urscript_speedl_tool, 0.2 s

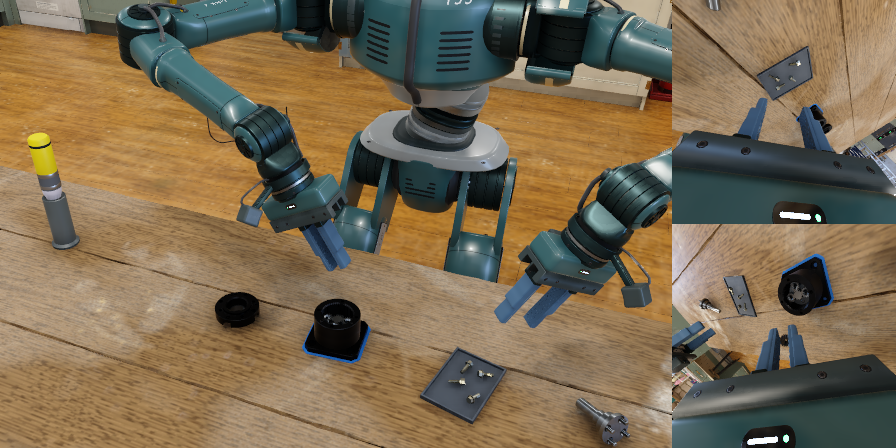R 6 549 748, 48 85 -20, -74 52 42, 13. L 247 557 641, -47 88 3, -84 -44 -32, 46. Base. Camera 676, 1 55 84, 100 -1 0

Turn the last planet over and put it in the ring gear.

speedl(in_tool([0.028, 0.004, 0.046, -0.67, 0.05, -0.26]), a=5) # right
rq_move(238) # right
speedl(in_tool([0.133, -0.090, -0.007, 0.55, 0.51, -0.02]), a=5) # left
rq_move(148) # left
set_base([0.000, 0.000, 0.00])
